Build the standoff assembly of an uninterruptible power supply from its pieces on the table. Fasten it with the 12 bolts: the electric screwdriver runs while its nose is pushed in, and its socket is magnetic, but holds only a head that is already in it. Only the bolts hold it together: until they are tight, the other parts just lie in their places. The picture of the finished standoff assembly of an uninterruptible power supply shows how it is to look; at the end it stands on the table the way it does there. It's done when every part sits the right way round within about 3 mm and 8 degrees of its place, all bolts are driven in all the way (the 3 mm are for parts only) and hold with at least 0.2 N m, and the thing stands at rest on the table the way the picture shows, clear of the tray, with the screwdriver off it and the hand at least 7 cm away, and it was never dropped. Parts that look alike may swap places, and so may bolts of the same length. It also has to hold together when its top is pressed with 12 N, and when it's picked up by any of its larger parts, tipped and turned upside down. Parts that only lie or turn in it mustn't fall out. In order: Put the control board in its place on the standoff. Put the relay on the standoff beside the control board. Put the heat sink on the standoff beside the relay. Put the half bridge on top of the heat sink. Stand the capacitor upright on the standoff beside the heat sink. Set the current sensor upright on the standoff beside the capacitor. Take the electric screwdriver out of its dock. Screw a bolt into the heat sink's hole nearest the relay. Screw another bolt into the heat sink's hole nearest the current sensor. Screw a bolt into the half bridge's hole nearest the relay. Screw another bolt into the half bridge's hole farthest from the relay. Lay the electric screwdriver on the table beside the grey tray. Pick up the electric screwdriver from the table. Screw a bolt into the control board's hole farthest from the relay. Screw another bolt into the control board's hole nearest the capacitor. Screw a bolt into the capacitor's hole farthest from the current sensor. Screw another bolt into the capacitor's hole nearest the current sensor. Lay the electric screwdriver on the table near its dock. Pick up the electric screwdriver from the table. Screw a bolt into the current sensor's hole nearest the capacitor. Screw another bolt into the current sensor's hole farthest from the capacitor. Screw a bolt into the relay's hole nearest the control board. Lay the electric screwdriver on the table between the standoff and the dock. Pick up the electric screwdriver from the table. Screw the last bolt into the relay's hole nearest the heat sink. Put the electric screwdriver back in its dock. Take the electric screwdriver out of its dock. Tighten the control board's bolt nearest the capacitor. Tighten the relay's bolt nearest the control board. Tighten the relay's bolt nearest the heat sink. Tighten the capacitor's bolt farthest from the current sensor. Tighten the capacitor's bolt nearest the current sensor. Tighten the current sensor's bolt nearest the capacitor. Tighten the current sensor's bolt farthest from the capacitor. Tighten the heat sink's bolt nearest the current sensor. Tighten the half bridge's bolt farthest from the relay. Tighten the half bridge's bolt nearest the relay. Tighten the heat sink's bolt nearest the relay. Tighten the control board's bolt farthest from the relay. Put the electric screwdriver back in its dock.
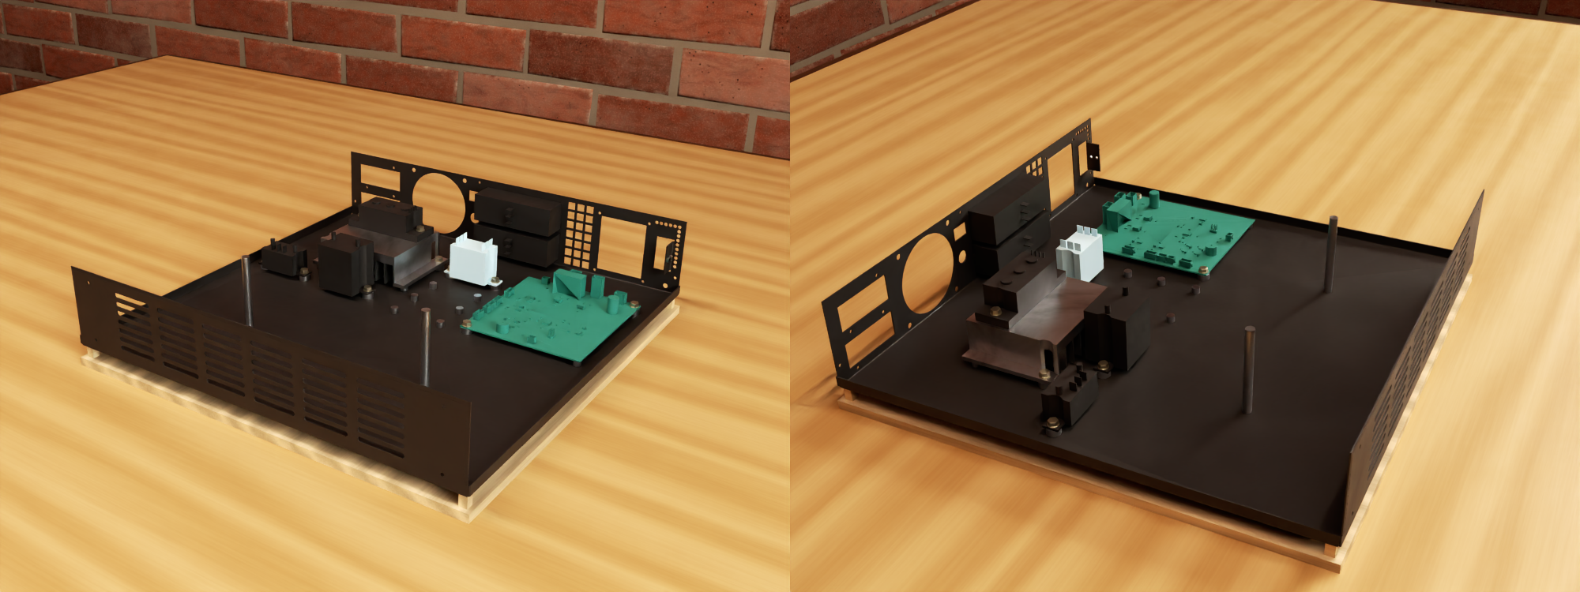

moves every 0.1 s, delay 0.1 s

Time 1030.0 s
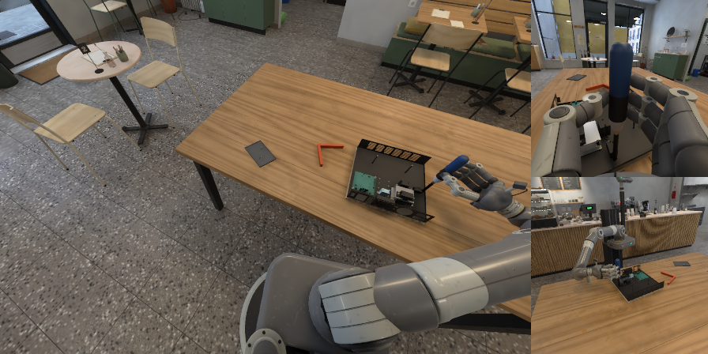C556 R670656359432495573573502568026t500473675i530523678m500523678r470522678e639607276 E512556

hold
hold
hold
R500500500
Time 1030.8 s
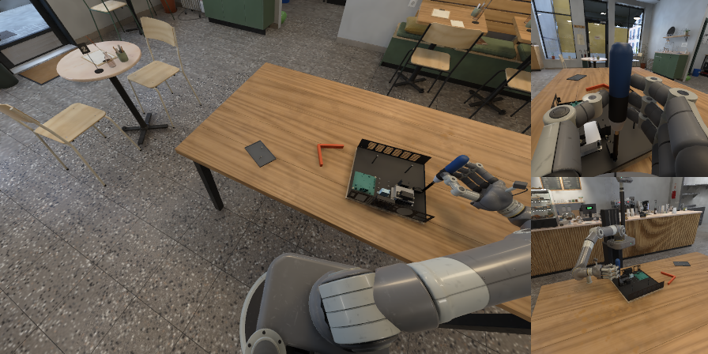C556 R670655358432495573573502568026t500473675i530523678m500523678r470522678e639607276 E512556

R500500500
R499501500
hold
R499500500
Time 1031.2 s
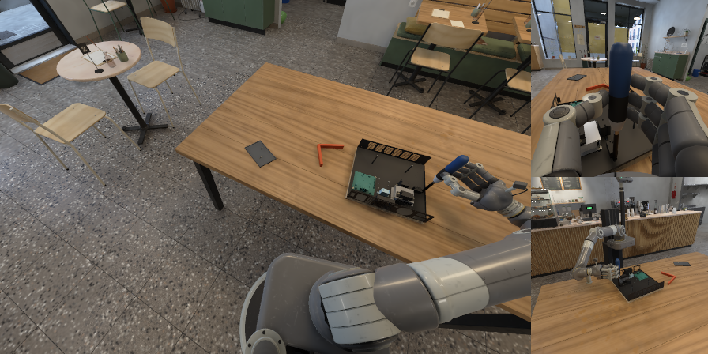C556 R670655358432495573573502568026t500473675i530523678m500523678r470522677e639607276 E512556

hold
hold
hold
hold
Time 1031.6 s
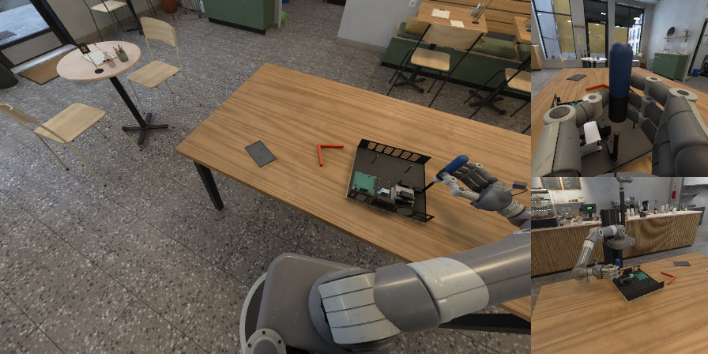C556 R670655358432495573573502568026t500473675i530523678m500523678r470522677e639607276 E512556

hold
hold
hold
hold
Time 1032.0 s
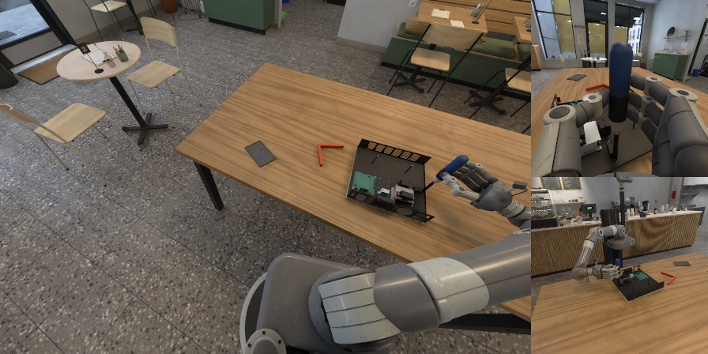C556 R670655358432495573573502568026t500473675i530523678m500523678r470522677e639607276 E512556

hold
hold
hold
hold
hold
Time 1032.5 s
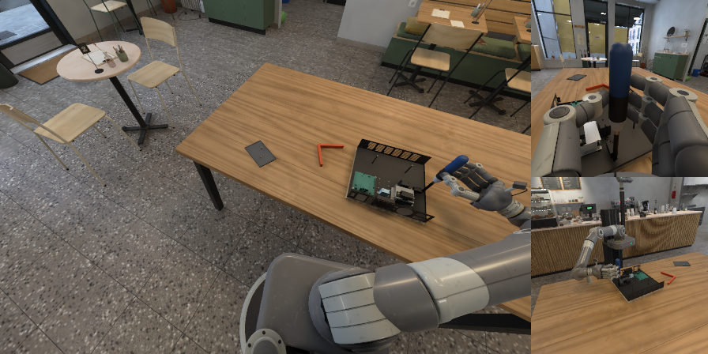C556 R670655358432495573573502568026t500473675i530523678m500523678r470522677e639607276 E512556

hold
hold
R500499500
R500497500
hold
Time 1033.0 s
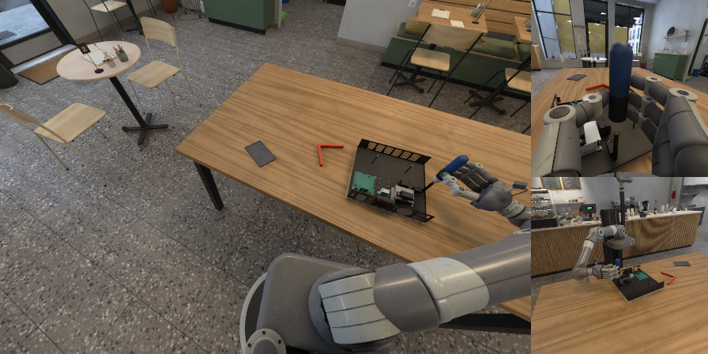C556 R670655358432495573573502568026t500473675i530523678m500523678r470522677e639607276 E512556

hold
R500500500
hold
R500501500
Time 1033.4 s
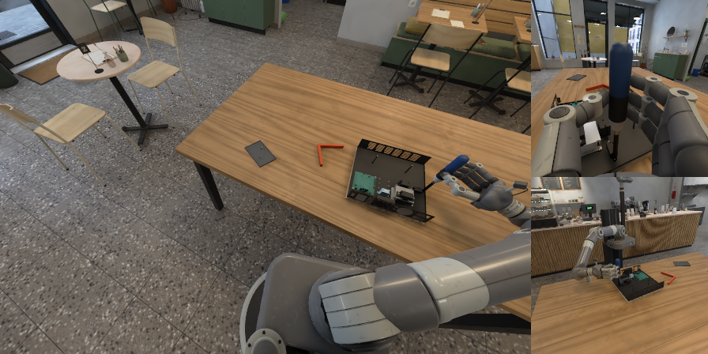C556 R670655358432495573573502568026t500473675i530523678m500523678r470522677e639607276 E512556

hold
Rt500524490
hold
hold
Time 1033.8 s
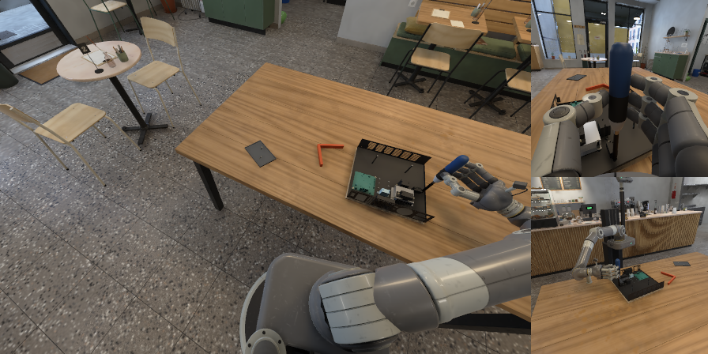C556 R670655359432495573573502568026t500473675i530523678m500523678r470522677e639607276 E512556

hold
hold
hold
hold
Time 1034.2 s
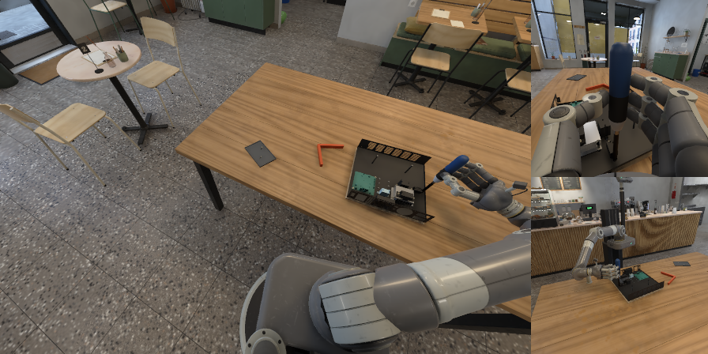C556 R670655359432495573573502568026t500473675i530523678m500523678r470522677e639607276 E512556

hold
hold
hold
hold
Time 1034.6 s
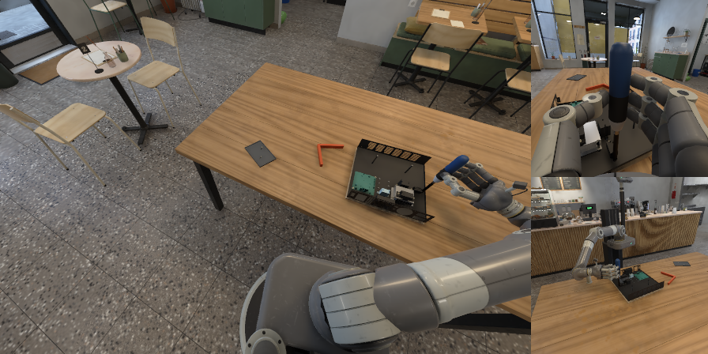C556 R670655359432495573573502568026t500473675i530523678m500523678r470522677e639607276 E512556

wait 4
R500500500
R500501499
hold
R500502499
R501503499
hold
